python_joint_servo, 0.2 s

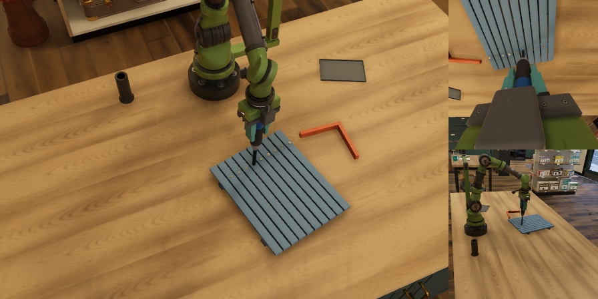R joints -1 9 -5 110 -20 72 -35, 361 -23 178, 1 -1 -100, 19 -98 1, 32. Camera 1026 -385 1171, -53 22 -82, 38 92 -1
arm.servo_j([-0.020, 0.149, -0.089, 1.914, -0.342, 1.261, -0.615])
arm.gripper.move(0.032)

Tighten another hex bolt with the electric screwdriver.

arm.servo_j([-0.020, 0.150, -0.089, 1.924, -0.335, 1.243, -0.600])
arm.gripper.move(0.000)
